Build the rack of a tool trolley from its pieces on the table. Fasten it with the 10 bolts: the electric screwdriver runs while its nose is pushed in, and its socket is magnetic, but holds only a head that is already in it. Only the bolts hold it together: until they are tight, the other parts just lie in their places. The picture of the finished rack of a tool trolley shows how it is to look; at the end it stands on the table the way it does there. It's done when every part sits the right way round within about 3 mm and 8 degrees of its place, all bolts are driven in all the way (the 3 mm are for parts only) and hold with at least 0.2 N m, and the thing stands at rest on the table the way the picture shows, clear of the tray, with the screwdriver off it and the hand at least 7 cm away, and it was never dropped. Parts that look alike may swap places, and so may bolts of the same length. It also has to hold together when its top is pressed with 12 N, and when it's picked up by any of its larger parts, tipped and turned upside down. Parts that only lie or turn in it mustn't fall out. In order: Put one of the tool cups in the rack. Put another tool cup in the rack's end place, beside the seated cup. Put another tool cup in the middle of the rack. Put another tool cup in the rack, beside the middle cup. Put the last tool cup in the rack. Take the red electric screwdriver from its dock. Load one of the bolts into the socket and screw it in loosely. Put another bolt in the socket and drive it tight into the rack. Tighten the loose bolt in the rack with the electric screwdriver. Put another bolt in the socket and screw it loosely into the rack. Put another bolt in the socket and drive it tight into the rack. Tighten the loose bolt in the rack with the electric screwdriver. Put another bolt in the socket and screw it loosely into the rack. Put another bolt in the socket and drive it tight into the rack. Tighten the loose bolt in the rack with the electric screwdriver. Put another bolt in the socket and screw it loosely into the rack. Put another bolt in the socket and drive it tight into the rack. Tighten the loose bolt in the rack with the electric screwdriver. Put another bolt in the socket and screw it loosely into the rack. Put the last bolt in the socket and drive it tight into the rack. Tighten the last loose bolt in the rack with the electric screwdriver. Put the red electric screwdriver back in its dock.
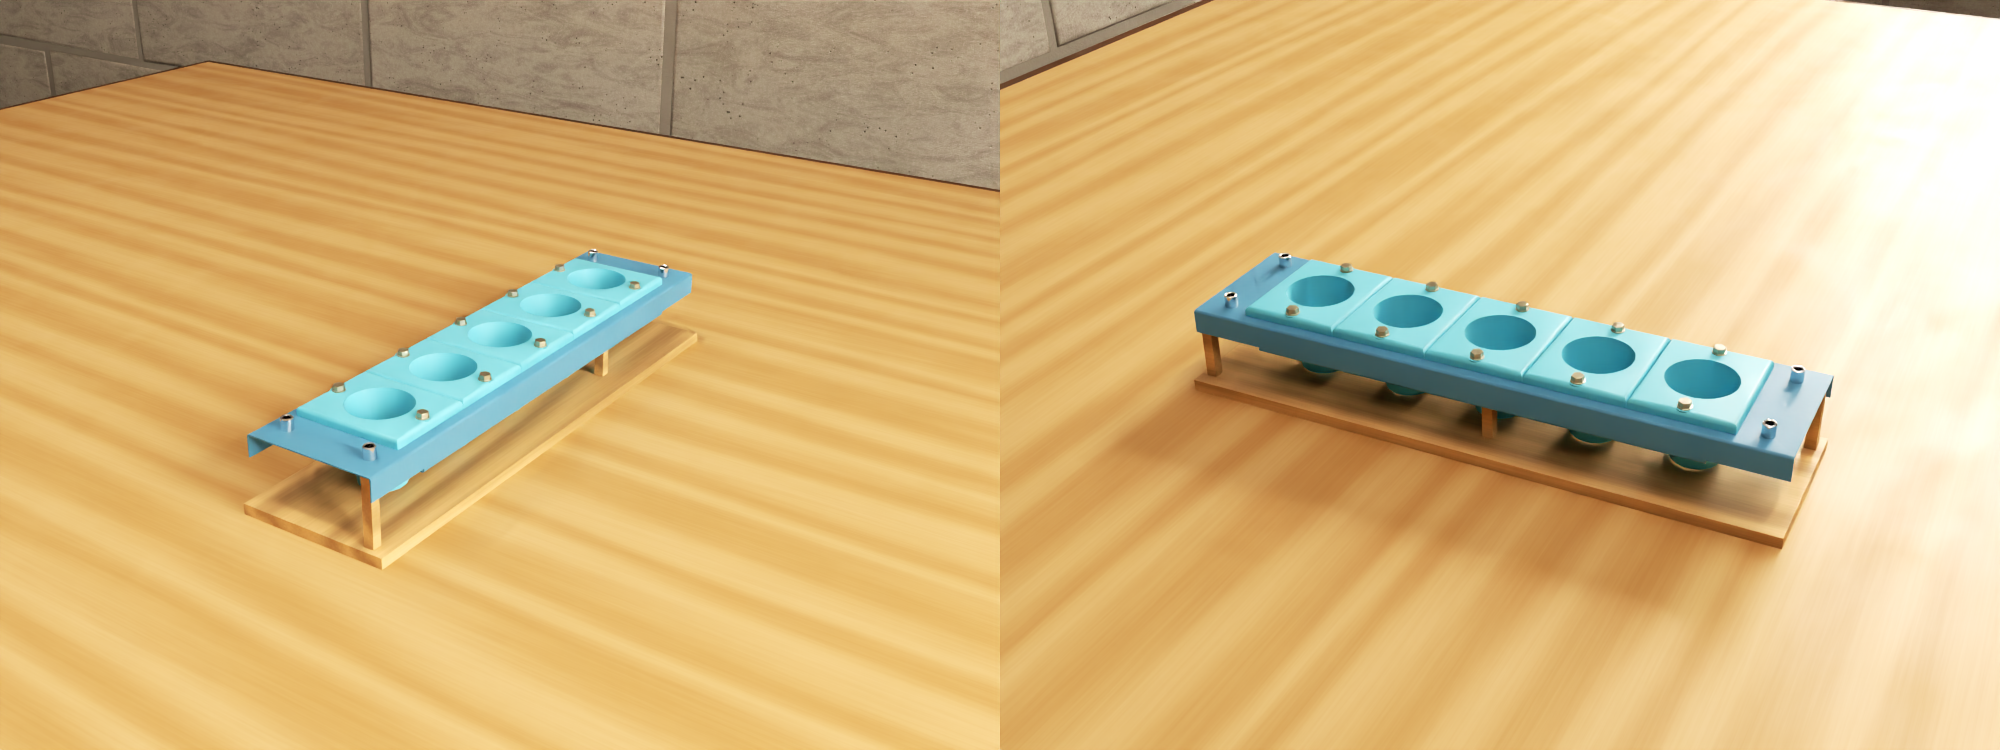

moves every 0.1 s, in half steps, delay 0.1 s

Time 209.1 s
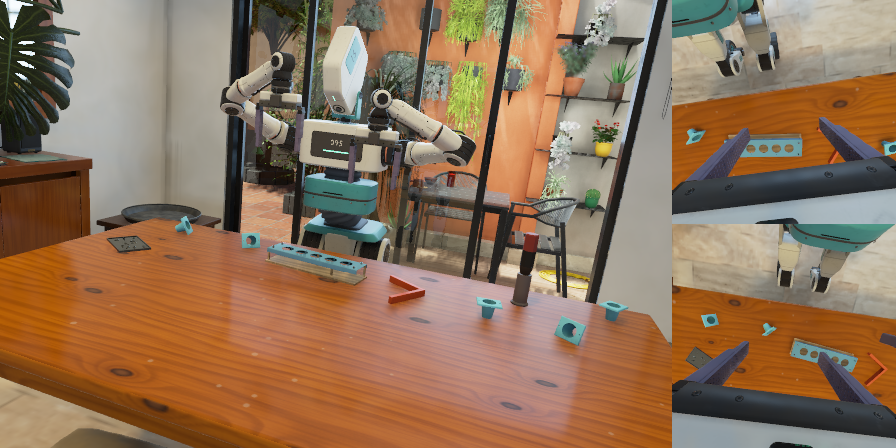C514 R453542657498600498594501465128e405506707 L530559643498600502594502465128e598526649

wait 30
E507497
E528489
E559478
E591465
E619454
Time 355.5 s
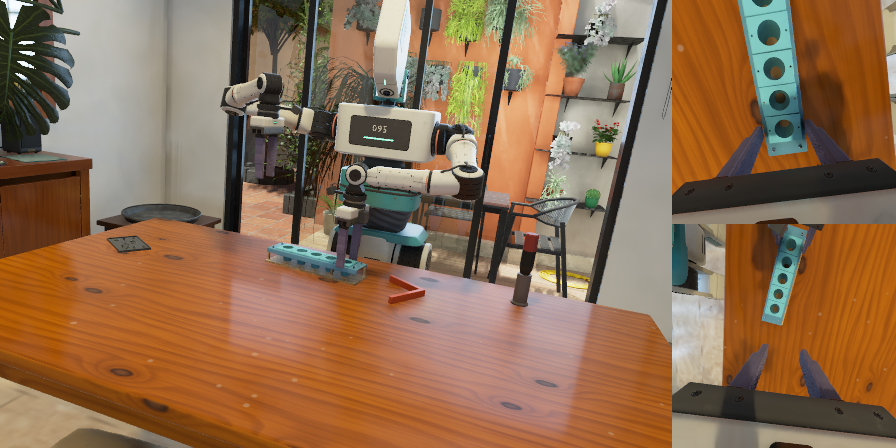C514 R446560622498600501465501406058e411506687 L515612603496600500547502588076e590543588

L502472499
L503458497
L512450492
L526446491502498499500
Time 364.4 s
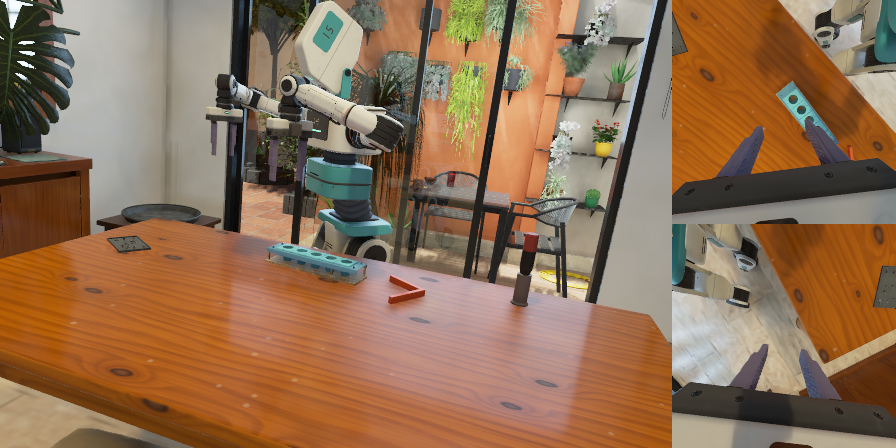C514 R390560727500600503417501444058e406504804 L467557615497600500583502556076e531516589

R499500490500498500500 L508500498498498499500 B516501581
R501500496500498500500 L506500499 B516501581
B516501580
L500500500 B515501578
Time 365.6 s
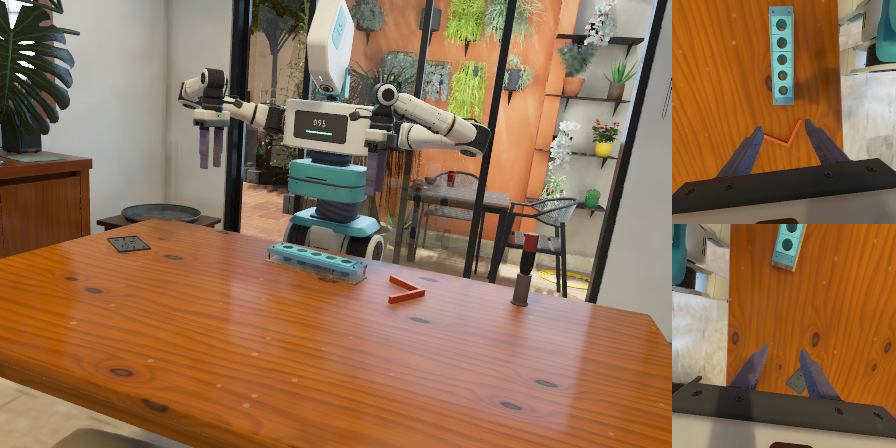C514 R401560641498600502466501406058e368505709 L529557596498600498534502594076e597515615

R484500521500506500500 L475500494500506500500 B506500530
R484500522500506500500 L473500494500508500500 B504500521
R482500524500508500500 L470500492500508500500 B502500513
R481500526500508500500e490498532 L471498492500506500500
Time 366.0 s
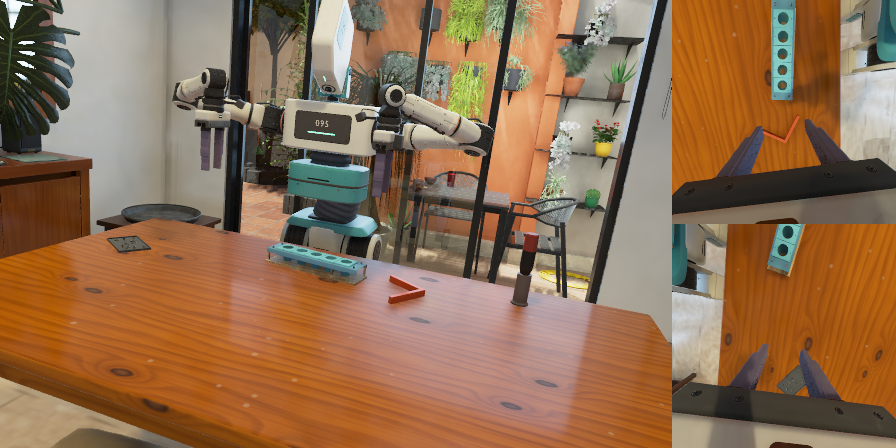C514 R402560636498600502469501405058e366506699 L532557595498600499532502595076e601515618

R482500524500506500500 L473498493500506500500
R486500518500504500500 L478500494500506500500
R493502510500504500500 L487502497
L496500499
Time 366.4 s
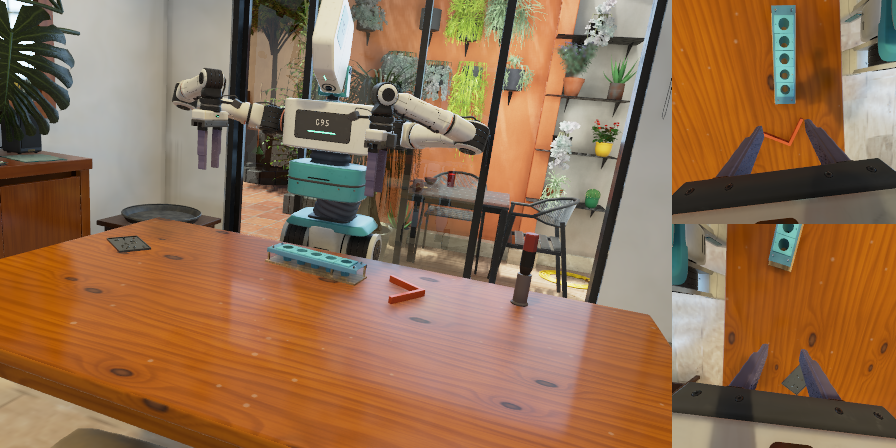C514 R399560640498600502465501406058e364506704 L527557594498600499536502593076e596514615

hold
R500500500
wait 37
R496504501500504500540 L506500498500498500490
R488512501501514498540 L516500498500494500500
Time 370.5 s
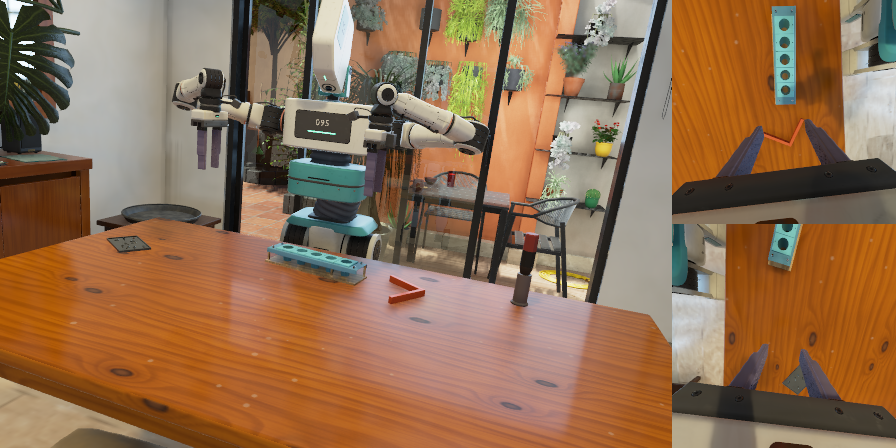C514 R399560640498600502464501407058e364506705 L527557594498600499535502593076e596514615

R478524504503528497540 L534502497500486500500
R464538506505544496534 L559502494500476500500
R454550507507558496500 L578502491500468500500
R443560505509568495500 L589504492500464500500
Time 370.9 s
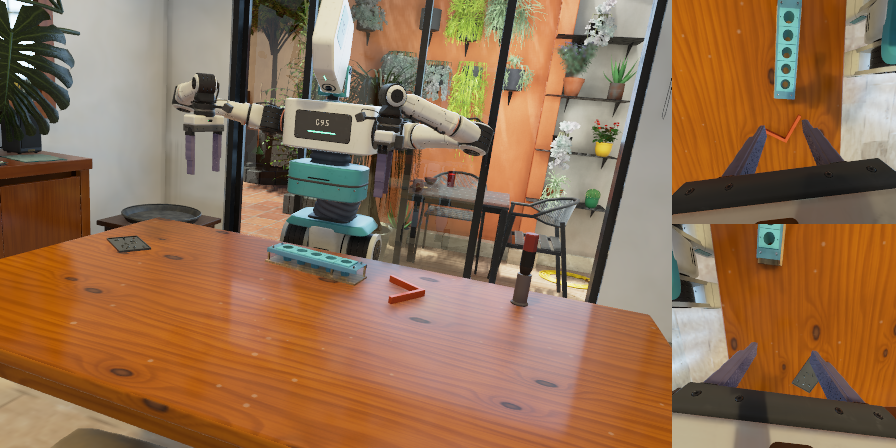C514 R394566642501600504446504416100e363509708 L535557593498600498525502597066e602515620

R438566507511576495500 L595504490499462498500
R435570506512580497500 L601504489499462498500
R433570506514582498500e497516511 L603504488500460500500
R430572509516584498500 L604504487500458500500
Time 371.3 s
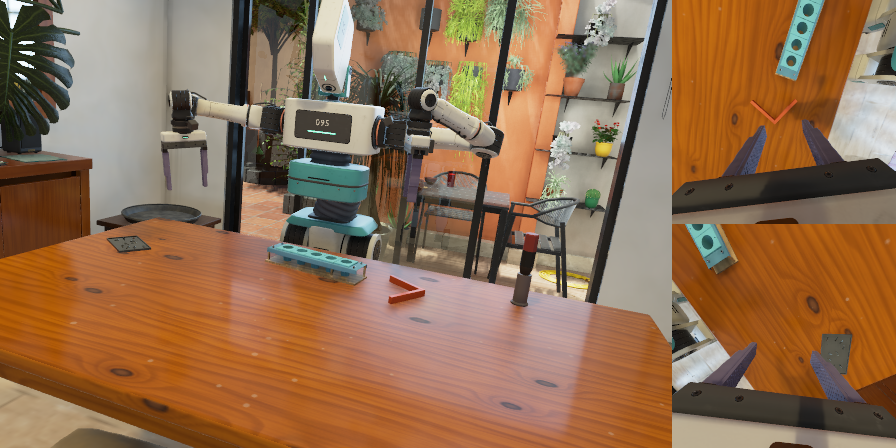C514 R381580644509599510410512459100e362514712 L556558591499600498497502600066e614517632

R432572509516582500500 L601504489499458498500
R436570508517578501500 L597504490499460498500
R439564505519574503500 L595504490499462498500
R439564505520572505500 L599504489499462498500e517510537
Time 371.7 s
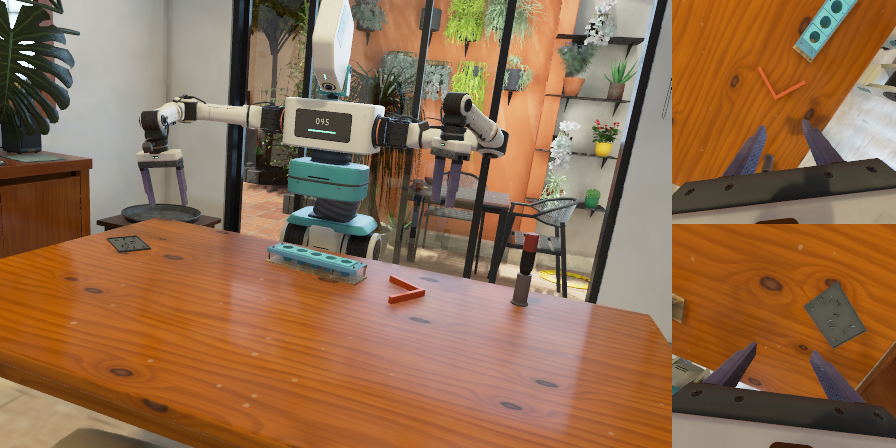C514 R368595647519597515404515522100e362518711 L578559588499600497466502594066e622518645

R441564506520568505500e507518465 L601504490500460500500
R448564506518562505500 L601502490500458500500e510506528
R457560504514548506500e509520464 L601504490499458498500
R472552504509530504500 L603506488499460498500
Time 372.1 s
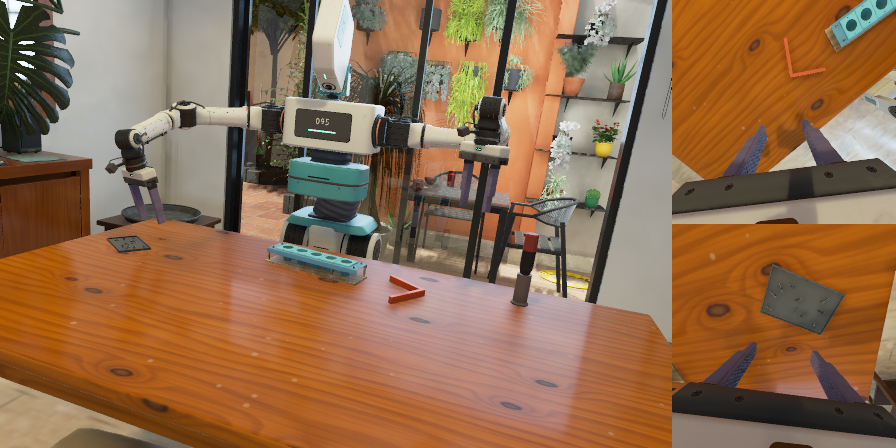C514 R356609649526595519428506570100e363524703 L601559586499600497439502579066e625518653

R485532500503514503500 L603504488499460498500
R496524501501504502500 L603504490499458498500
R498512501 L597504490499460498500
R499504498500500500500 L582506490499466498500
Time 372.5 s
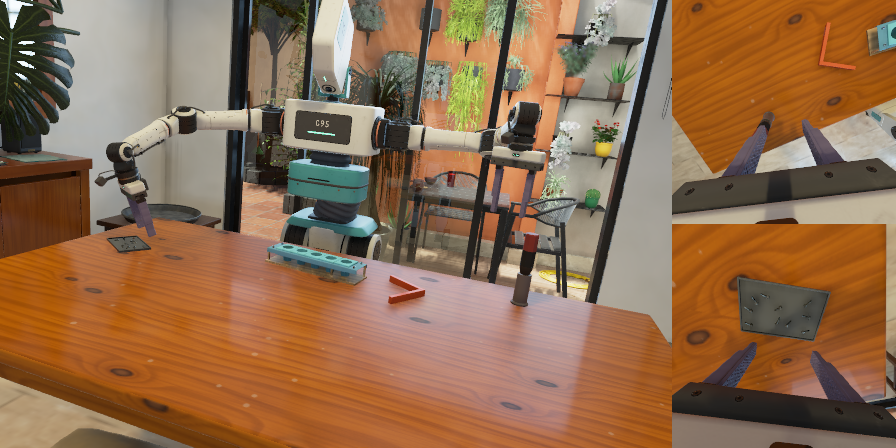C514 R353618650527594519440501580100e365527699 L623560583500600498417501556066e626519655

L562504491499474498500
L542500493499484498500
R500500500 L526500495499490496500
hold
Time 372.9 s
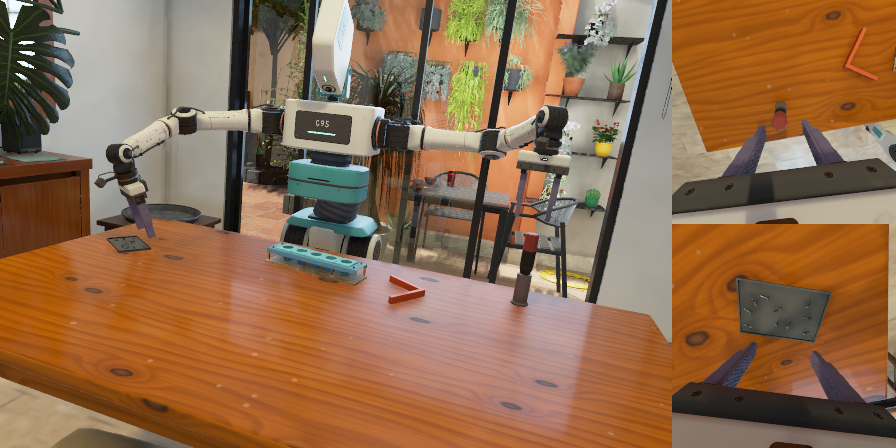C514 R353618649527594519440501580100e365527698 L638561582500600498407501537066e625519652

hold
hold
hold
hold
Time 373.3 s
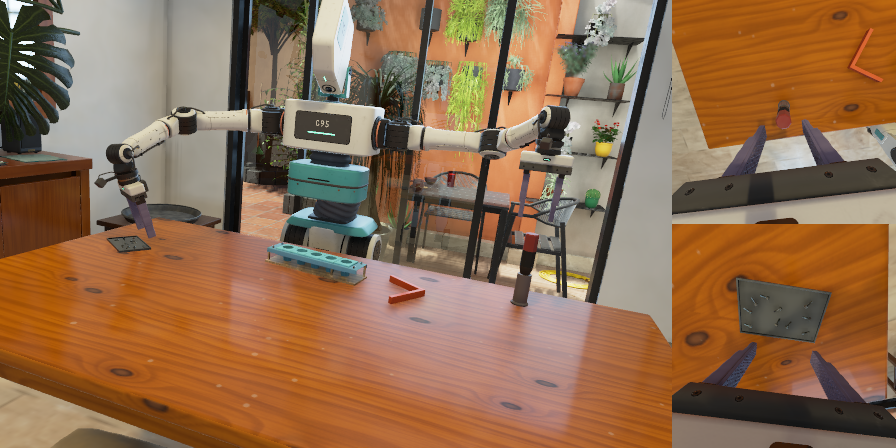C514 R353618649527594519440501580100e365527698 L639561581502600498407503536066e625519652

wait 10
L502504499
L502510499
L502522501500498500500
L502536501
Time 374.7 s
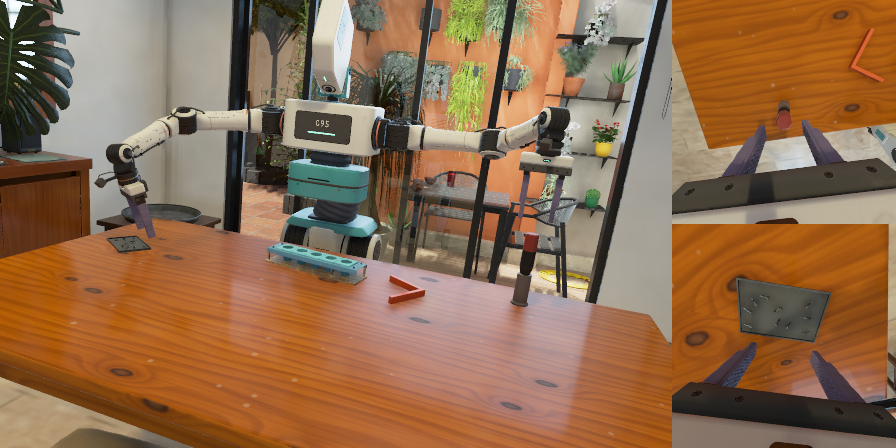C514 R353618649527594519440501580100e365527698 L640562581502600498407503536066e625519653

L502548499500498500500
L500558500500498500500
L499562498
L500566500
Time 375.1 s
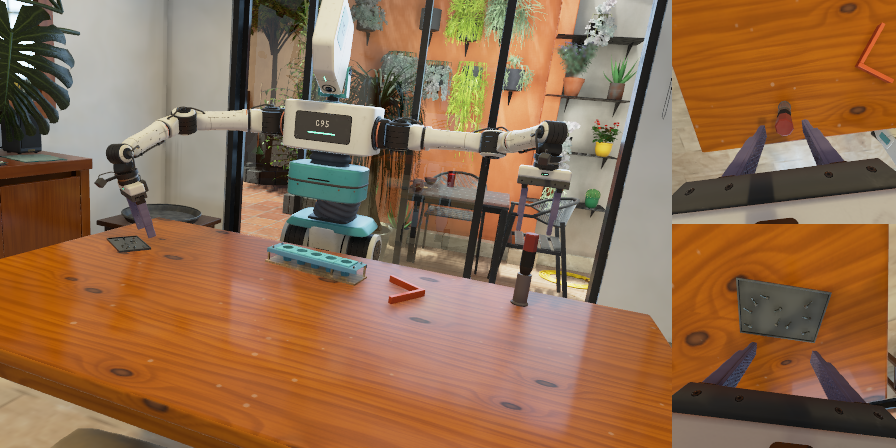C514 R353618649527594519440501580100e365527698 L640573581502600498406503534066e626519655

L500566500
L500564500
L500554500
L500538500
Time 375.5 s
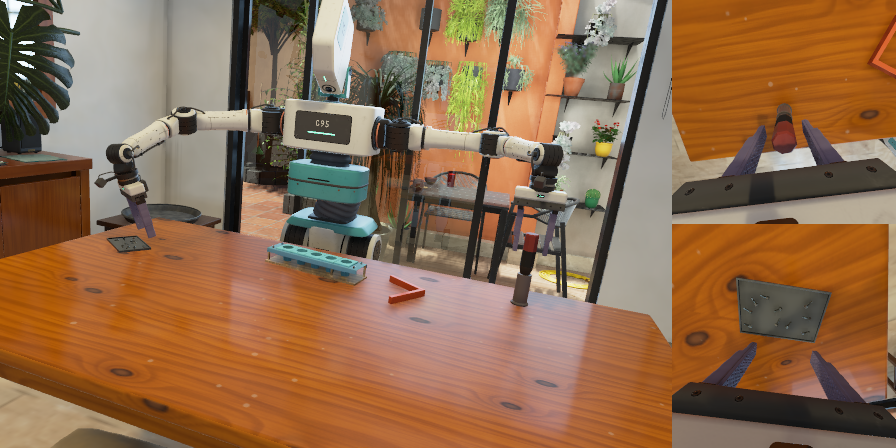C514 R353618649527594519440501580100e365527698 L640587582502600498406503534066e626519656

L500522500
L500514500
L499510498
L499506498
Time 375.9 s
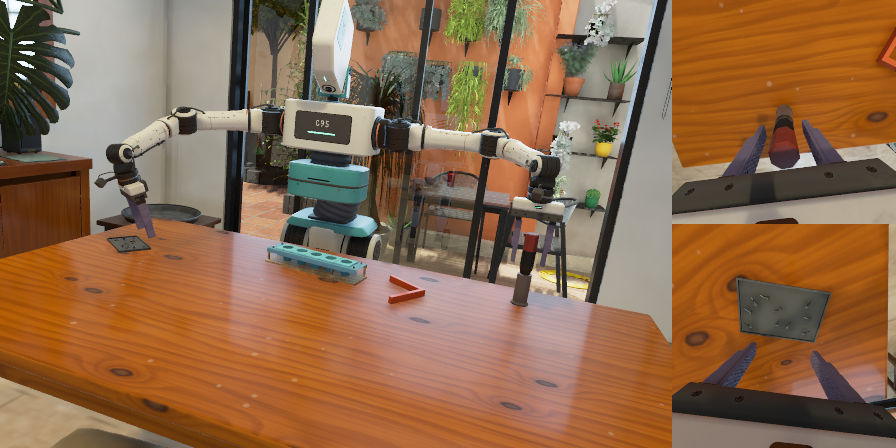C514 R353618649527594519440501580100e365527698 L640593582502600498406503534066e626519656

L500504500
hold
hold
L501500502500500500460
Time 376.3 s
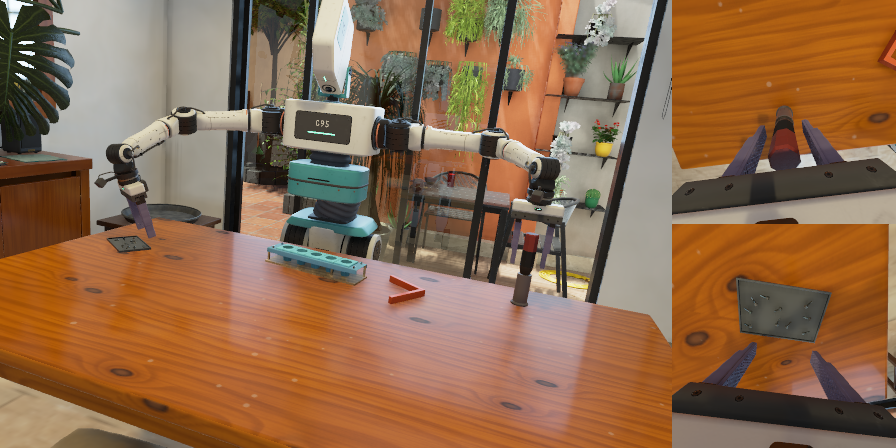C514 R353618649527594519440501580100e365527698 L640594581502600498406503534066e626519656

L500500500500500500460
L500500500500500500460
L500500500500500500460
L500500500500500500465
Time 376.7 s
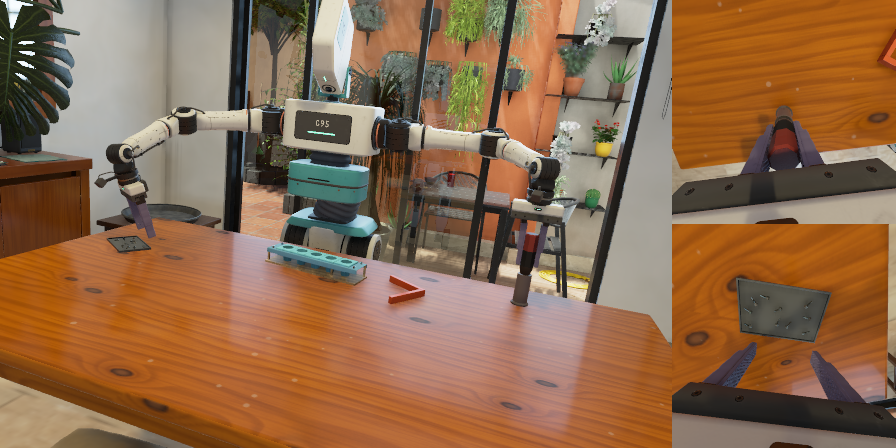C514 R353618649527594519440501580100e365527698 L640594582502600498406502534035e626519656

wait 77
R500498500 L500498500
R500492500501502502500 L500496500
R497486497499508504460 L500488500
R492482488500522508460 L500474500
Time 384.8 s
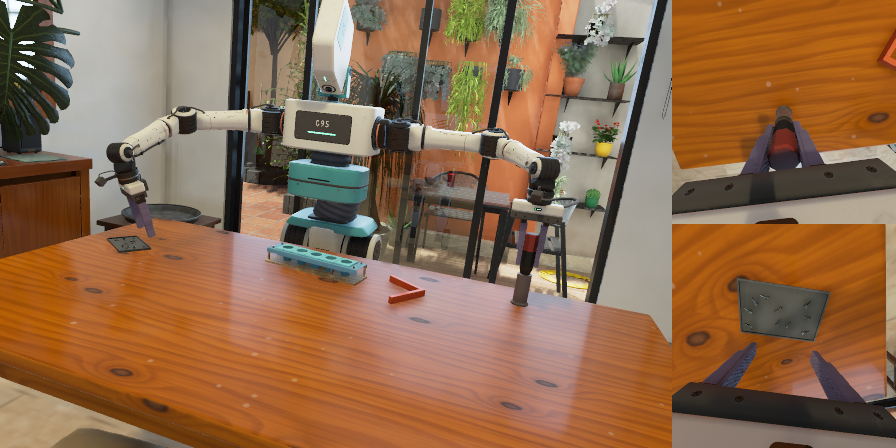C514 R353617649527594519440500580100e365527699 L640594581502600498406502534035e626519656

R488482478500538515460 L500456500
R485486467500556523500 L500438500
R481492462499570525460 L498426501
R480496458495574526460 L499418502
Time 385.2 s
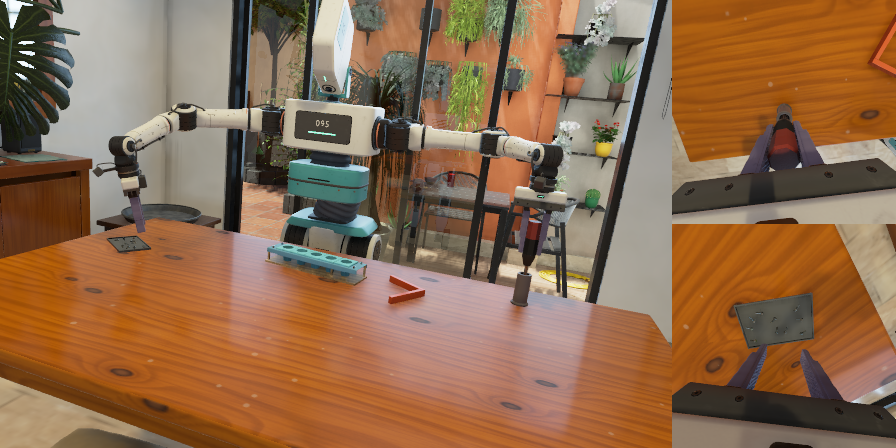C514 R351614643519598511472494596060e364524700 L640584582502600498406502534035e626519656

R479500460494572524460 L496416501
R482508466493564519460 L484424500
R486518473492552515463 L463440500
R491526484494532510500 L437460499
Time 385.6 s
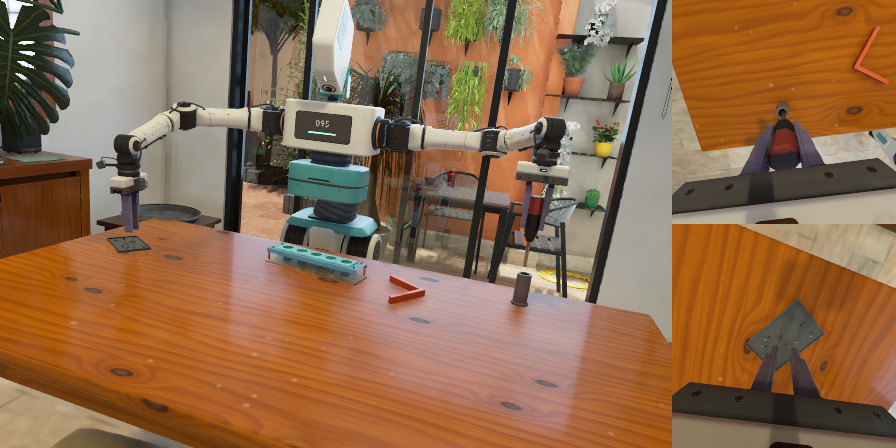C514 R347615634505600500523498597020e364523700 L637567582502600498406502534035e626518655

R496526493497516505500 L417478500
R497522497 L405488502
R499514498 L399492503
L395496504
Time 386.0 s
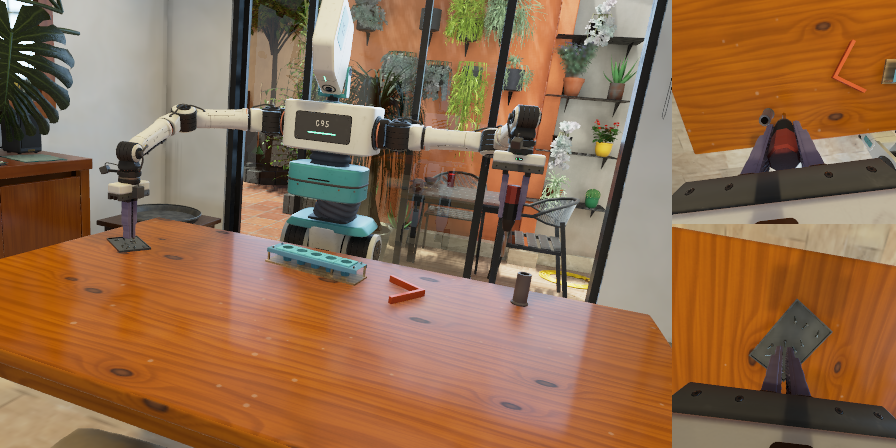C514 R346620632502600498534501594007e365525699 L619562582503600498406503534035e626518655

L395496504
L395494502
L395494502
L395496502
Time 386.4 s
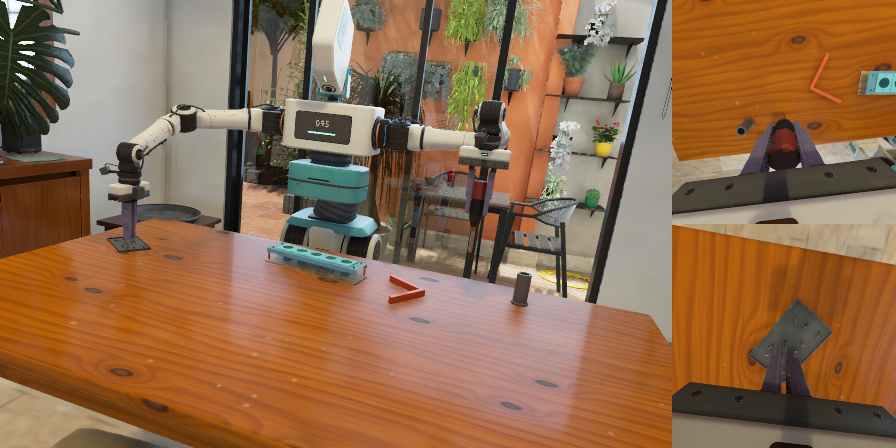C514 R346620632502600498534501594007e365525698 L596562583503600498406503534035e624519650

L397496502
L396494500e473502447
L396494500
L395494502
